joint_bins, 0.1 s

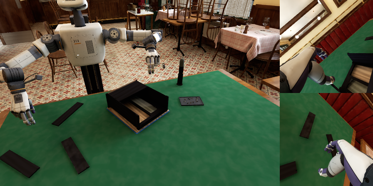R joints 59 56 -51 99 60 -81 32, 587 -314 901, -15 0 -99, 99 5 -15, 63, tips 15 8 124, 24 85 125, 6 86 125, -10 40 66, -21 39 60. L joints 29 84 -23 121 58 -36 33, 558 340 1022, 48 -13 -87, -84 22 -50, 70, tips 15 -5 124, 24 -89 125, 6 -89 125, -10 -40 66, -21 -39 60. Torso joints 623. Base. Camera 1359 39 1441, -80 23 -55, 30 95 -4

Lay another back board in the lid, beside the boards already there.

128 123 126 119 118 130 137 167 128 128 128 128 128 128 128 128 128 128 128 128 128 128 128 128 128 128 128 128 128 128 184 128 128 128 128 128 128 128 128 128 128 128 128 128 128 128 128 128 128 128
